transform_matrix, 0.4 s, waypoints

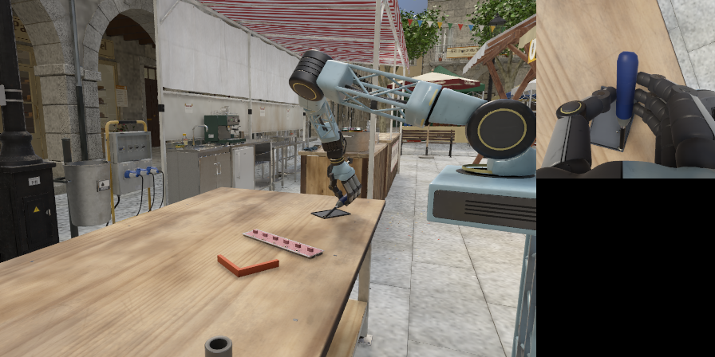R 598 -505 832, -10 -38 -92, -96 28 0, 25, tips 0 -25 175, 30 23 178, 0 23 177, -30 23 177. Base. Camera 81 1012 1177, 51 -84 -16, -85 -52 0
matrix: -0.256 -0.961 -0.104 0.598 -0.884 0.277 -0.376 -0.505 0.390 -0.004 -0.921 0.832; gripper: 0.025; thumb: 0.000 -0.025 0.175; index: 0.030 0.023 0.178; middle: 0.000 0.023 0.177; ring: -0.030 0.023 0.177
base: 0.000 0.000 0.000

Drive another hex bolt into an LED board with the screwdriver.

matrix: -0.251 -0.962 -0.106 0.599 -0.885 0.273 -0.376 -0.499 0.391 -0.001 -0.920 0.830; gripper: 0.010; thumb: 0.000 -0.001 0.166; index: 0.030 0.010 0.174; middle: 0.000 0.009 0.172; ring: -0.030 0.010 0.172
base: 0.000 0.000 0.001
